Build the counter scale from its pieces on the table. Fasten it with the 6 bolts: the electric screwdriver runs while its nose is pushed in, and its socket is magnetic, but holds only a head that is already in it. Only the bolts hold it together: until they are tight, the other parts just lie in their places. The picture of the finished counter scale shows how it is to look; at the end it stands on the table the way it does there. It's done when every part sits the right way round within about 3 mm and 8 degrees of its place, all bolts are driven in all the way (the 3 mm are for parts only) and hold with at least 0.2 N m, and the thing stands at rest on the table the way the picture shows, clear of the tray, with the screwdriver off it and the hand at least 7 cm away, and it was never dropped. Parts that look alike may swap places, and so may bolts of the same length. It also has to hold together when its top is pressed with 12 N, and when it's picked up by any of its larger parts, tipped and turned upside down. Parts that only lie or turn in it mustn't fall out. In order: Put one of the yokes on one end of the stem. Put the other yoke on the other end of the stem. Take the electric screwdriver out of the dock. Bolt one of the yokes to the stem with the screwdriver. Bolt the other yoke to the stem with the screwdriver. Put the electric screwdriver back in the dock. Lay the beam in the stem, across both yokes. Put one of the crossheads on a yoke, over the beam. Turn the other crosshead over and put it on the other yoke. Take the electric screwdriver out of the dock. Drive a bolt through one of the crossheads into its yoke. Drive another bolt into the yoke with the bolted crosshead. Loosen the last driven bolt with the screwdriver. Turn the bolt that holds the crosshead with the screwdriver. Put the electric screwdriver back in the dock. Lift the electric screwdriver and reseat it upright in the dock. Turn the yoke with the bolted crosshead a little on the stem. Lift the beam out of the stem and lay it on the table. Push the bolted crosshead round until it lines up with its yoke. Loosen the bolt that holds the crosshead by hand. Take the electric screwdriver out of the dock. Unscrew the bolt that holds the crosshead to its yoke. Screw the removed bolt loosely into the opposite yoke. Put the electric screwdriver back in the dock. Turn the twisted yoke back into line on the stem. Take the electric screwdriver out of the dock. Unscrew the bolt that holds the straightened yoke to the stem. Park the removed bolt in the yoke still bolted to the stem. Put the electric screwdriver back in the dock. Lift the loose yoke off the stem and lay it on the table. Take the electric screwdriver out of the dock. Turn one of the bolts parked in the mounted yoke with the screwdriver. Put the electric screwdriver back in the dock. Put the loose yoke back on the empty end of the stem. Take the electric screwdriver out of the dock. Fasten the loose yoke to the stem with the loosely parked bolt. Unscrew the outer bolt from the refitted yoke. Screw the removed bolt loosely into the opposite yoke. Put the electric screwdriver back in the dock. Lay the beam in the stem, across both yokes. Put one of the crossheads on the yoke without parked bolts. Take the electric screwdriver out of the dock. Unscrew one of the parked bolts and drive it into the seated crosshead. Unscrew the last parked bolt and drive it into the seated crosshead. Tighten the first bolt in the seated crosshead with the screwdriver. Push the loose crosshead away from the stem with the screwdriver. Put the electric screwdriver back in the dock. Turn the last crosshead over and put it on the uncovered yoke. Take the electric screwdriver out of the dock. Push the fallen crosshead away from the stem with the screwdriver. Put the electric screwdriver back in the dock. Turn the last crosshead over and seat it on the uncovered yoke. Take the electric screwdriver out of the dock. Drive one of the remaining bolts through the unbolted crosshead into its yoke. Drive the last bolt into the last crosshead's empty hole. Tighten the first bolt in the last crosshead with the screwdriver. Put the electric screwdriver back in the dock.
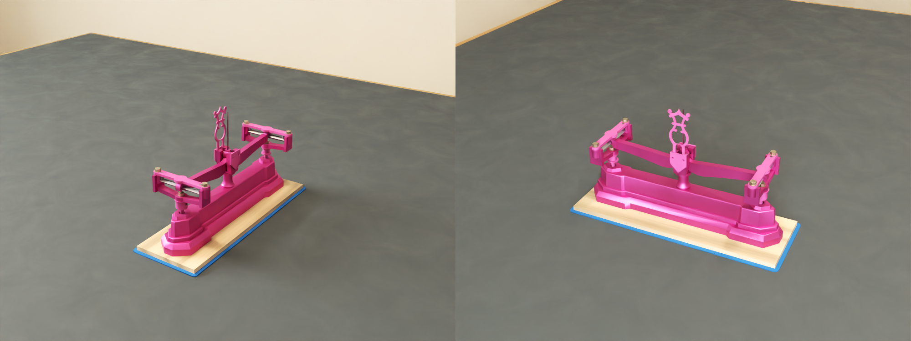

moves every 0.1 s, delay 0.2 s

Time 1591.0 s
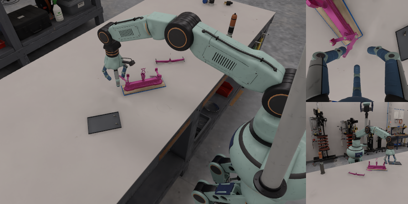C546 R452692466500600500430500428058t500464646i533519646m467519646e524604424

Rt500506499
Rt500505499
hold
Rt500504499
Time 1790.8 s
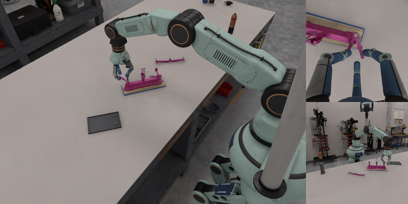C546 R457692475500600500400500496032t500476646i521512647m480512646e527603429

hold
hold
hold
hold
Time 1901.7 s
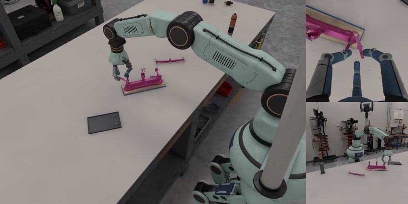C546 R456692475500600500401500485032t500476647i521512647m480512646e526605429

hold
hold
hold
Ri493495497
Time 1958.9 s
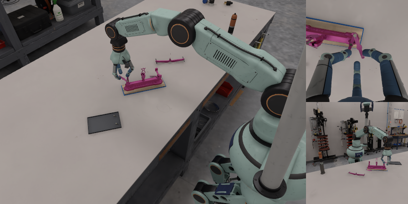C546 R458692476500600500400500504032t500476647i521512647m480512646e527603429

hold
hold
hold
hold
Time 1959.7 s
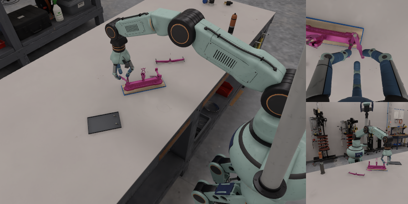C546 R458692476500600500400500504032t500476647i520512646m480512646e527603429

hold
hold
Ri489491494
hold
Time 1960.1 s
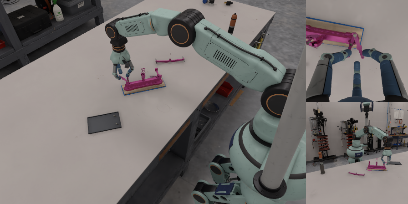C546 R458692476500600500400500504031t500476647i520512646m480512646e527603429

hold
hold
hold
hold
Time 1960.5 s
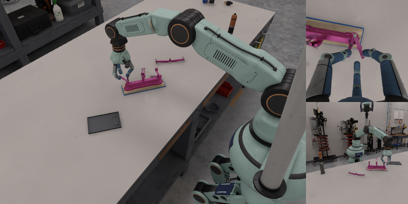C546 R458692476500600500400500504032t500476647i520512646m480512646e527603429

Ri489491495
hold
hold
hold
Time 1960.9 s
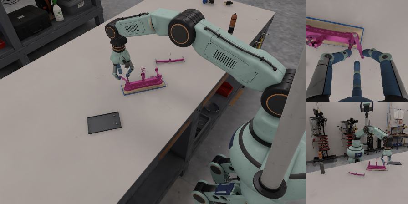C546 R458692476500600500400500504032t500476647i520512646m480512646e527603429

hold
hold
Ri489490495
hold
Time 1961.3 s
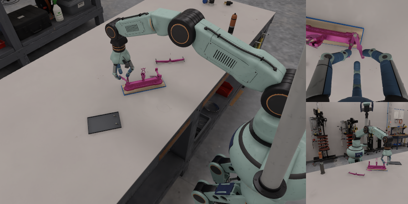C546 R458692476500600500400500504032t500476647i521512646m480512646e527603429

hold
hold
hold
hold
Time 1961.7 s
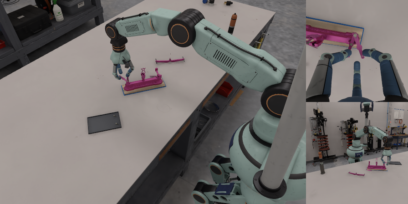C546 R458692476500600500400500504032t500476647i521512647m480512646e527603429

hold
hold
hold
R501500502500499500500
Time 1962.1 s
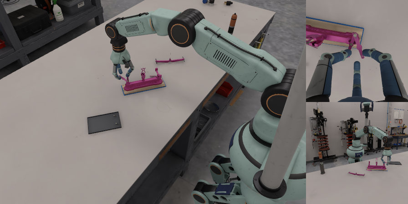C546 R458692476500600500400500504032t500476647i521512647m480512646e527603429

R500500501500496500500
R499500500500493500500i490491495
R498500500500491500500i490492495
R498500499500489500500i491493495
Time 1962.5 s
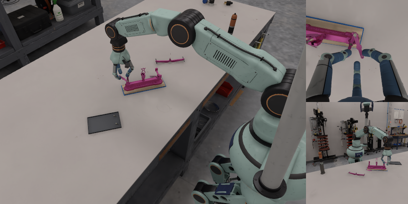C546 R458692476500600499400500501031t500476647i520511646m480512646e527603429

R497500498500489500500i492494496
R497499498500489500500i494495496
R497499497500489500500i496497497
R496499496500488500500i498498498
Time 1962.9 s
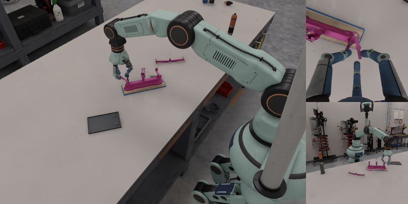C546 R456692475500600499401500484028t500476647i516508645m480512646e526605429

R495500495500487500500i500499500
R495501494500487500500i505504503
R496501494501487500500i506506504
R496500494501486500500i506505503
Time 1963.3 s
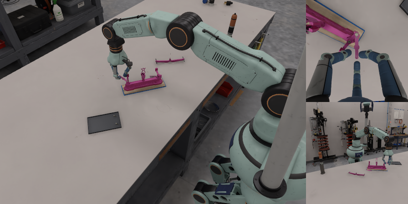C546 R454692473500600499406499466026t500476647i514506643m480512646e525606428

R496500494500486500500
R496500494500486500500
R496500493500486500500t500502499
R497500493500488500500
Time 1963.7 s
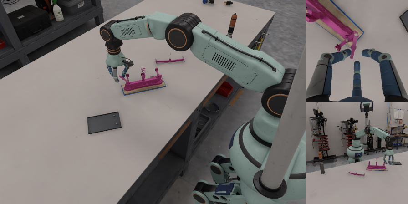C546 R453692471500600500414500450032t500474647i520511646m480512646e524605427

R497501494500491500500t500506498
R497501495500494500500t500509497
Rt500511497
Rt500512496
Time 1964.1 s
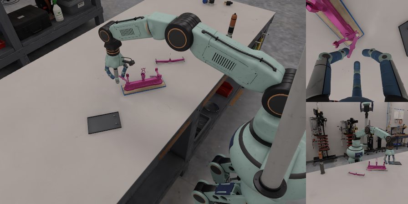C546 R452692469500600500425500434036t500469648i520512647m480512646e524605426

Rt500514496
Rt500515496
Rt500516495
Rt500517495
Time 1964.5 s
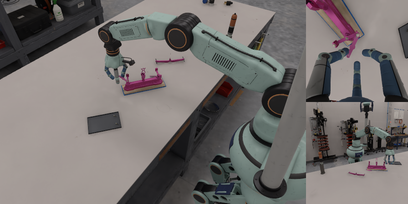C546 R452692469500600500426500433036t500470648i520512647m480512646e524605425

Rt500517494
R498500498499502500500t500516494
R498500500499505500500t500515494
R499500501500508500500
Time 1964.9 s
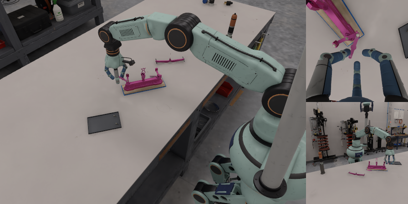C546 R452692469500600500426500433032t500475647i520512647m480512646e524605426

R500499502500511501500
R500499503500512501500
R501499504500512500500t500509496
R501499504500512500500t500506497
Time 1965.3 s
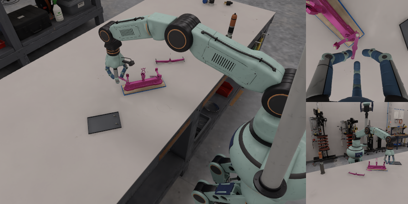C546 R453692470500600500418500443028t500480645i520512647m480512646e524606426

R502499504500512500500t500503498
R503499504500512500500t500501500
R504500504500511500500t500498501
R503500504500509500500t500493503
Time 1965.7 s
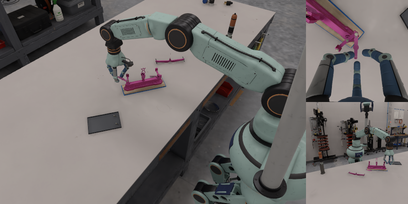C546 R453692472500600500409500459025t500485643i520512647m480512646e525606427

R502500503500507500500t500492503
R501500502500504500500t500494502
hold
hold
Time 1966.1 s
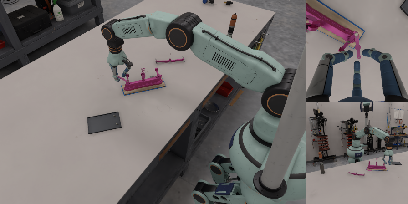C546 R455692473500600500405500470030t500478646i520512647m480512646e525606428

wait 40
R501500500500501500500
hold
R500500501500501500500
R500501501
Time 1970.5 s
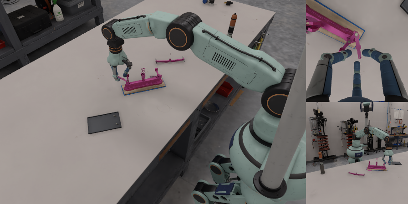C546 R455692474500600500404500471031t500477646i520512647m480512646e525605428

R501501501500501500500
R501500501
R500499501500501500500
hold
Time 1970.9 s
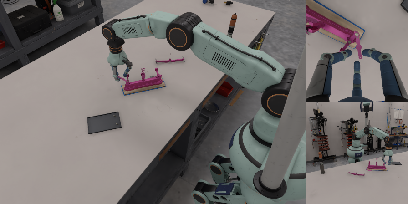C546 R455692474500600500404500473031t500477646i520512647m480512646e525606428

hold
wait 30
R500500500500501500500
hold
R501500500500501500500
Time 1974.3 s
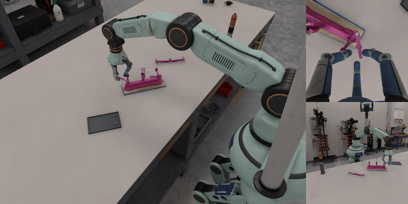C546 R455692474500600500404500474031t500477646i520512647m480512646e525606428

hold
R500500500500501500500
hold
hold
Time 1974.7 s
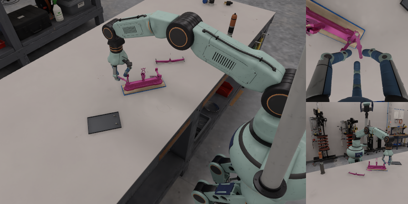C546 R455692474500600500403500475031t500477646i520512647m480512646e525605428

hold
hold
hold
hold
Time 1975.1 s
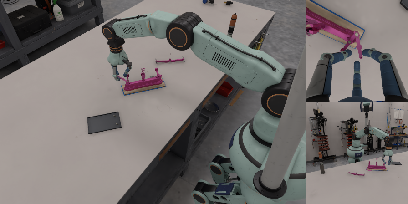C546 R455692474500600500403500475031t500477646i520512647m480512646e525606428

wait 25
R501500500500501500500
R501500501
R501500501500501500500
R500501500500501500500
R500500500
hold
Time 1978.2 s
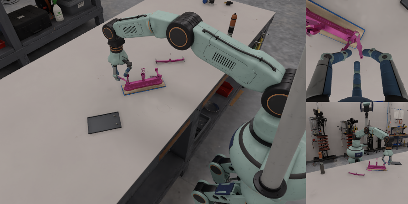C546 R456692474500600500403500477031t500477646i521512647m480512646e526605428

hold
hold
hold
hold
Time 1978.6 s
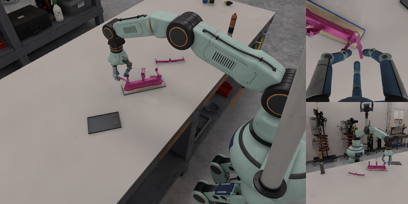C546 R456692474500600500403500477031t500477646i521512647m480512646e526605428

hold
hold
hold
hold
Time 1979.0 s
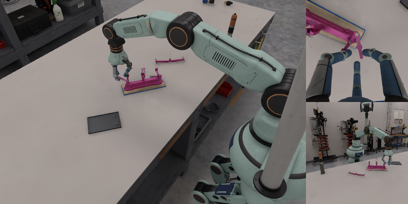C546 R456692474500600500403500477031t500477646i521512647m480512646e526605428

hold
hold
hold
hold
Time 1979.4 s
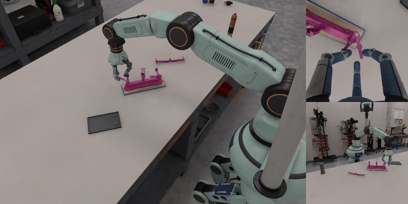C546 R456692474500600500403500477031t500477646i521512647m480512646e526605428

hold
hold
hold
hold
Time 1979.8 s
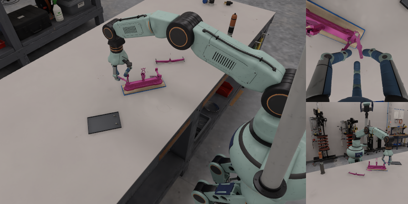C546 R456692474500600500403500477031t500477646i521512647m480512646e526605428

hold
hold
hold
hold
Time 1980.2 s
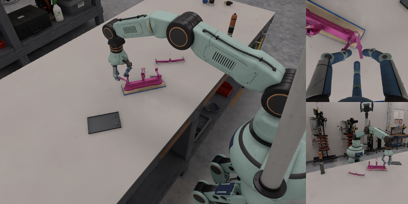C546 R456692474500600500403500477031t500477646i521512647m480512646e526605428

hold
hold
hold
hold
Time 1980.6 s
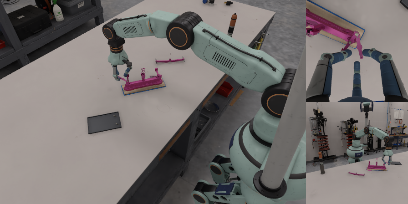C546 R456692474500600500403500477031t500477646i521512647m480512646e526605428

hold
hold
hold
hold
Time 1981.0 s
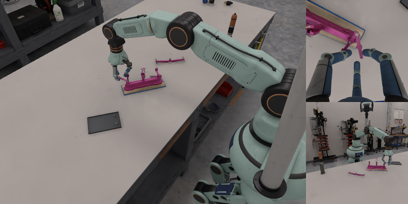C546 R456692474500600500403500477031t500477646i521512647m480512646e526605428

hold
R500500500500501500500
R501500501
R501500501500501500500
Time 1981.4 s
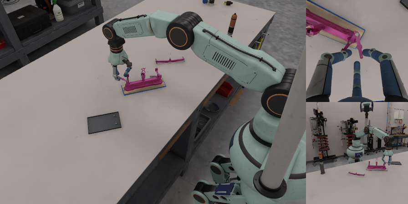C546 R456692474500600500403500477031t500477646i521512647m480512646e526605428

R501500500500502500500
R500500500
hold
R500500500
